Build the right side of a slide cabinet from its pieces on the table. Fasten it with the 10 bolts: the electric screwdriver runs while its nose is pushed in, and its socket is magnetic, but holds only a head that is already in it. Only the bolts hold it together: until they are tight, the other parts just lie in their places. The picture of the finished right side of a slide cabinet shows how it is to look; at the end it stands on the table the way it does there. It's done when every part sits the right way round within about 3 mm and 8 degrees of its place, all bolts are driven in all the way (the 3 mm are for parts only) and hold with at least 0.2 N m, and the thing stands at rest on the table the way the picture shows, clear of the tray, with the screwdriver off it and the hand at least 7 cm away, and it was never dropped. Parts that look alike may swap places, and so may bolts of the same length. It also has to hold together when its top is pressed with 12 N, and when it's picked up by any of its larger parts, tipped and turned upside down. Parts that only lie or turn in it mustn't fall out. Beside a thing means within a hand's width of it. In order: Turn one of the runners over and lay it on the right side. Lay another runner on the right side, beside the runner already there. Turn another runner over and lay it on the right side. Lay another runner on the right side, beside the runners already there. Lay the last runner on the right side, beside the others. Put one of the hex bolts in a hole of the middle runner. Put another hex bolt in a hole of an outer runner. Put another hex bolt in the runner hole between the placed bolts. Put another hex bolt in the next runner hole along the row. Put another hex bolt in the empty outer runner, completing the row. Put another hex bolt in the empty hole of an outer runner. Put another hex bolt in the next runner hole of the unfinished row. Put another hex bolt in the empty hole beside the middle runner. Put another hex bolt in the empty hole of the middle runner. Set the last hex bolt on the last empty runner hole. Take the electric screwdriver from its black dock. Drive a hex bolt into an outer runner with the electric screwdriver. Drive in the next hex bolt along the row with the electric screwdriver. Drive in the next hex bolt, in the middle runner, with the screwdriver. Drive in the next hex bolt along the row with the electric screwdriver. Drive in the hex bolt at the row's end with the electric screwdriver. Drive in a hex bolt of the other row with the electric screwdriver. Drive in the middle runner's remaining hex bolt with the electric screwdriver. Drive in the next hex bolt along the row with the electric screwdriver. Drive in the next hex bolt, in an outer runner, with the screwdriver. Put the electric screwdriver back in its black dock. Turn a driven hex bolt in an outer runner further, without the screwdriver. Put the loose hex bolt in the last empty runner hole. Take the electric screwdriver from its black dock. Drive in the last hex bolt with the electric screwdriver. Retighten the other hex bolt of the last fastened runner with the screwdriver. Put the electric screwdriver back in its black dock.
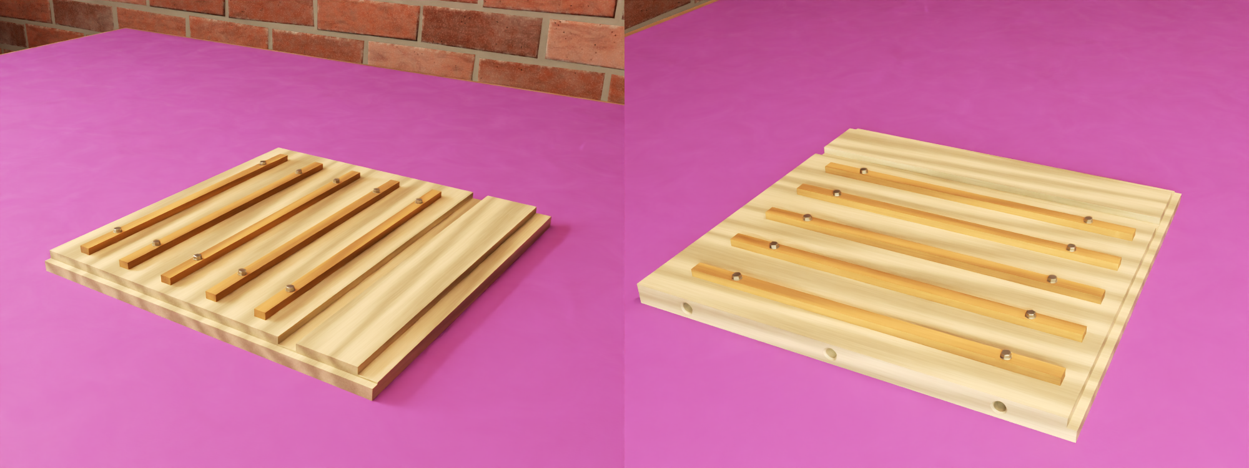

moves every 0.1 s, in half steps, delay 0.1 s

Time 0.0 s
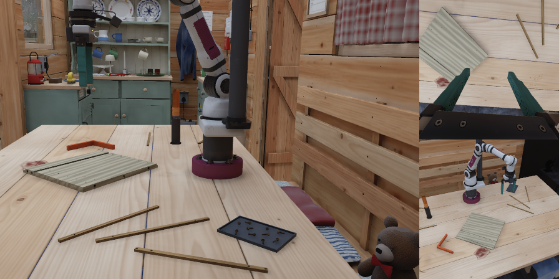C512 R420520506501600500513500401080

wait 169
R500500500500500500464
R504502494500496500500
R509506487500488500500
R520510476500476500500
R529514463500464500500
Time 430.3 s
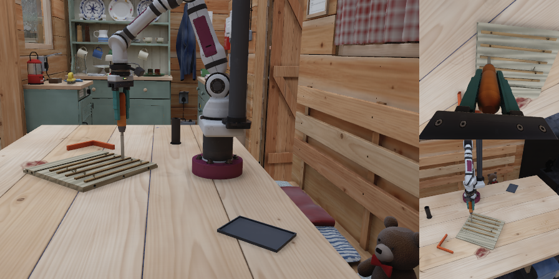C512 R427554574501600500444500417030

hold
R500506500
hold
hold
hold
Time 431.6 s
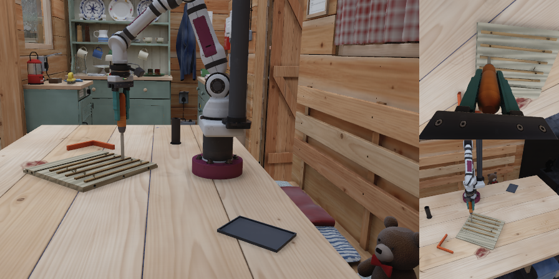C512 R427554574501600500444501417030

hold
hold
hold
hold
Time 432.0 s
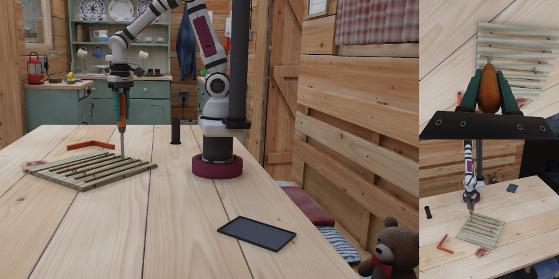C512 R427554574501600500444501417030

hold
R500506500
hold
hold
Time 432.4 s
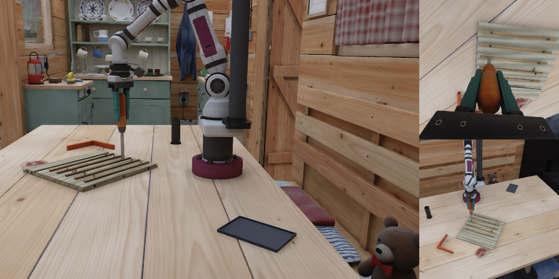C512 R427555574501600500445501416030

hold
hold
hold
hold
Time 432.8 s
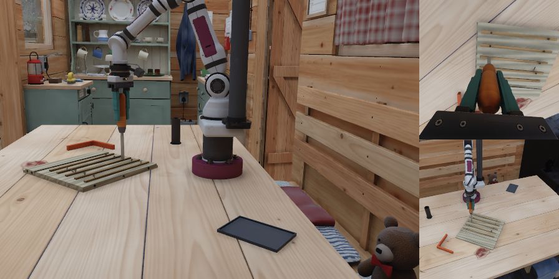C512 R427555574502600500445501417030

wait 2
R500502500
R498498501
R498496501
R501496502
R501494502
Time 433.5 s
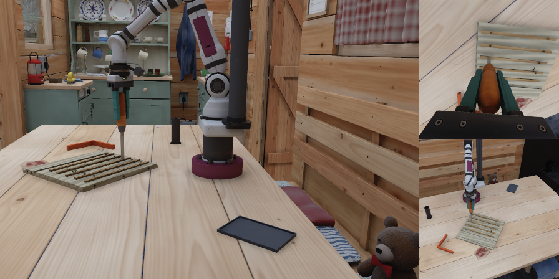C512 R427554575502600499445501417030

R500492500
R500490500
R500492500
R500492500
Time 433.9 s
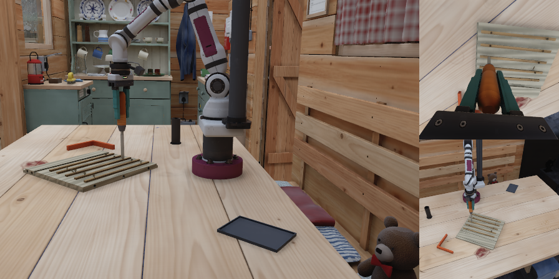C512 R427553575501600500445500417030

R500492500
R501488497
R505486496
R513484490
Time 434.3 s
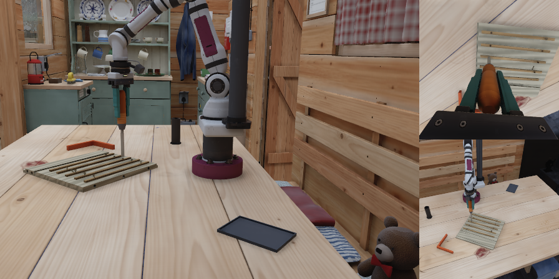C512 R427551575501600500445500417030

R523486483
R528490479
R528496480
R520498486
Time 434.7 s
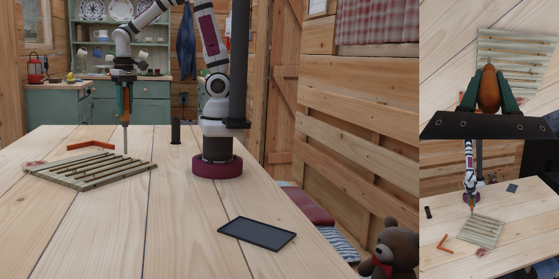C512 R431549571501600500445500417030

R511500491
hold
hold
R500498500
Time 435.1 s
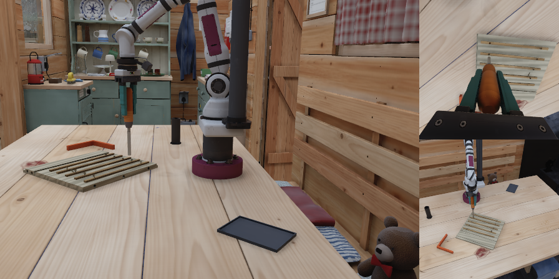C512 R434549569501600500445500417030

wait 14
R504500498
R506502495
R508504494
R508504494
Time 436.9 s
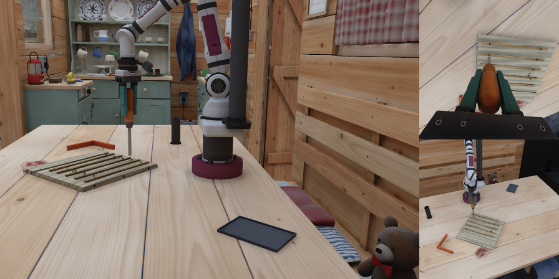C512 R434549569501600500445500417030

R508504494
R505504496
R502506499
R501506502
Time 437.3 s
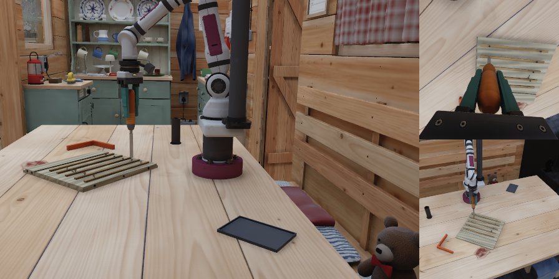C512 R436551568501600500445500417030

hold
R500502500
R500502500
R500504500
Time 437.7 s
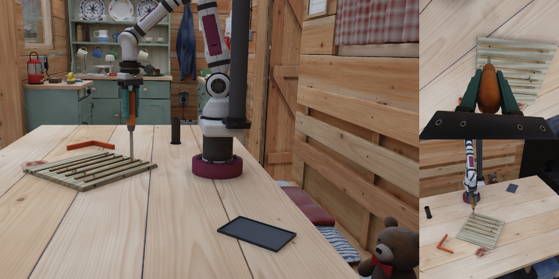C512 R436552568501600500445500417030

hold
R500502500
R500504500
R500504500
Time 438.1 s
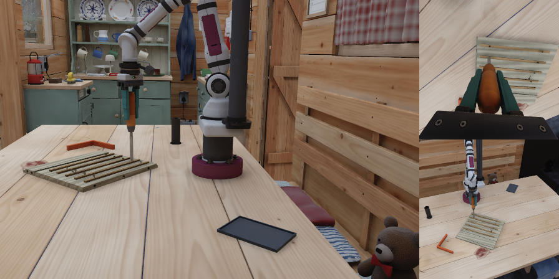C512 R436553568501600500445500417030

R501504502
hold
R500504500
R500502500
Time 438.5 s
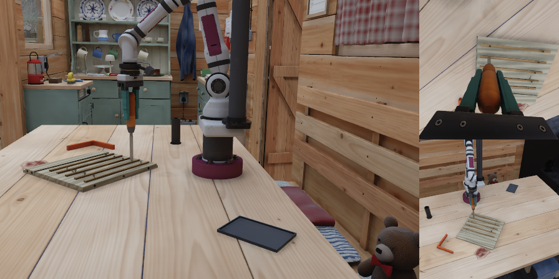C512 R436553568501600500445500417030

R500500500
R500498500
hold
hold
hold
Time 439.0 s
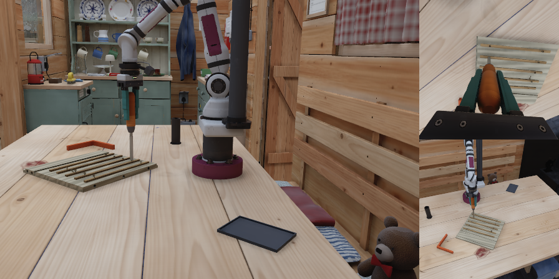C512 R436553568501600500445500417030

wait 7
R500502500
R500504500
R500506500
R500508500
hold
R500506500
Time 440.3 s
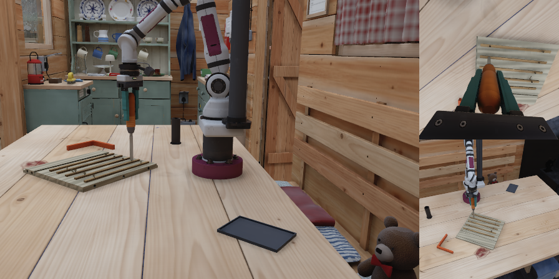C512 R436553568501600500445500417030

hold
hold
hold
R500506500
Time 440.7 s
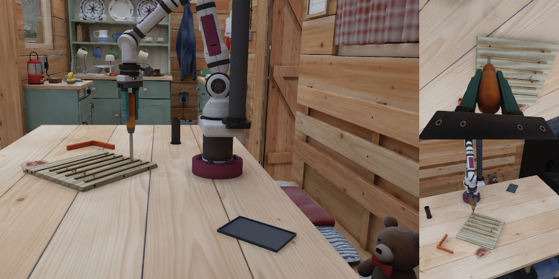C512 R436554568501600500445500417030

hold
hold
hold
hold
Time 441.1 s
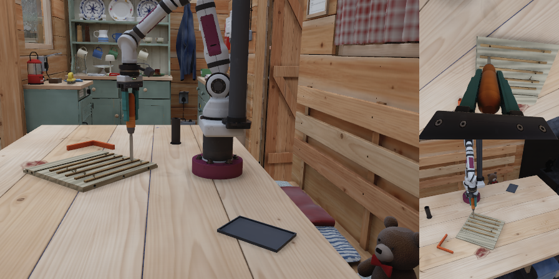C512 R436554568501600500445500417030

hold
R500506500
hold
hold
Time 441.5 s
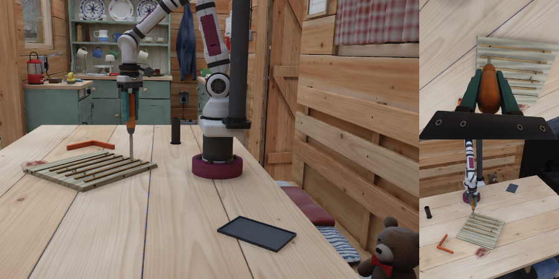C512 R436554568501600500445500417030

hold
R500506500
hold
hold
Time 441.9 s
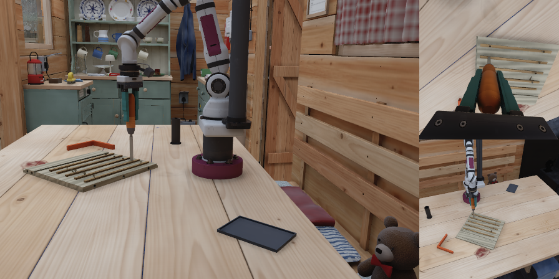C512 R436554568502600500445500417030

hold
hold
hold
hold
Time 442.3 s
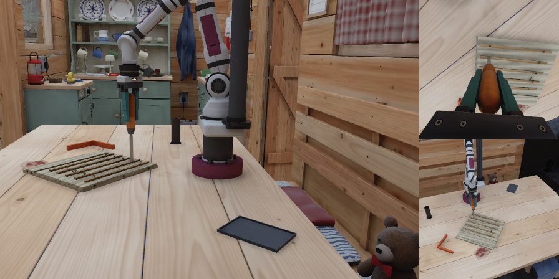C512 R436554568501600500445500417030

hold
hold
R502506499
hold
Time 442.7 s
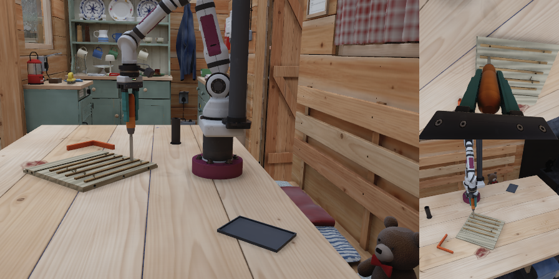C512 R436554568501600500445500417030

hold
hold
hold
hold
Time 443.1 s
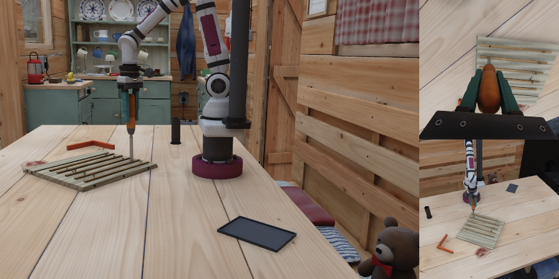C512 R436554568501600500445500417030

hold
hold
hold
R500506500
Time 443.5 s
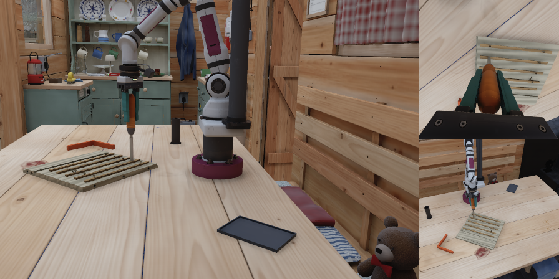C512 R436554568501600500445500417030

hold
hold
hold
hold
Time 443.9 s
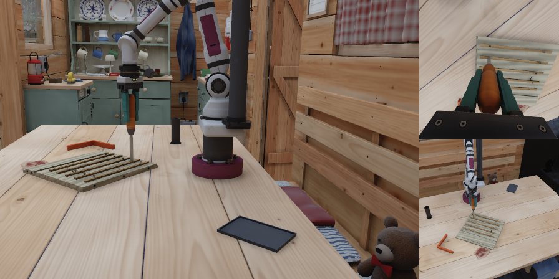C512 R436555568501600500445500417030

hold
hold
hold
hold
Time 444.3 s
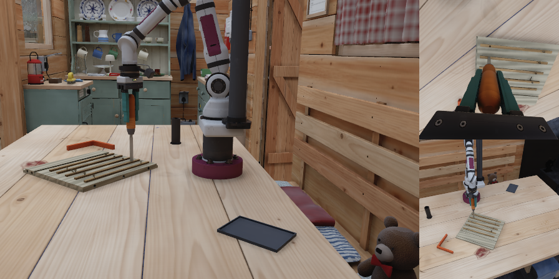C512 R436555568501600500445500417030

R500506500
hold
hold
hold
